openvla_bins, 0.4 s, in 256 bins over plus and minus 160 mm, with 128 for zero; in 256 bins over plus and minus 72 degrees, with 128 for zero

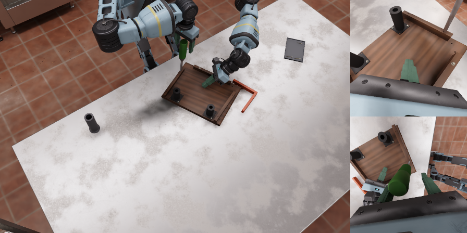R 40 -311 1303, -1 48 88, -76 -58 30, 66. L 142 -152 1420, -70 51 50, -5 -72 69, 0. Base. Camera 1961, 1 -48 -88

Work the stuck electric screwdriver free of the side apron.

128 127 128 127 158 185 154 128 128 128 128 128 128 1 128 128 128
